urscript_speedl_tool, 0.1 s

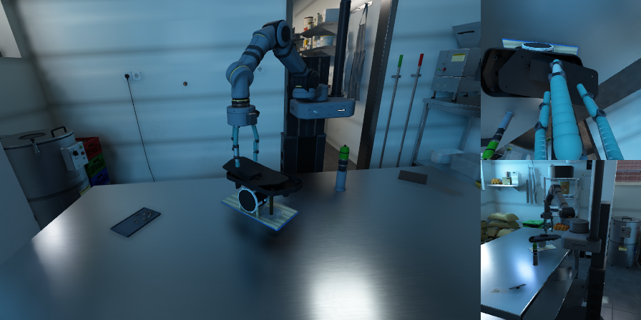R -6 322 810, -1 100 0, -100 -1 -9, 77. Base. Camera 512, -2 37 93, 100 5 0

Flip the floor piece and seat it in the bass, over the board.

speedl(in_tool([0.000, 0.000, 0.000, 0.00, 0.00, 0.00]), a=5)
rq_move(101)
set_base([0.000, 0.000, 0.00])
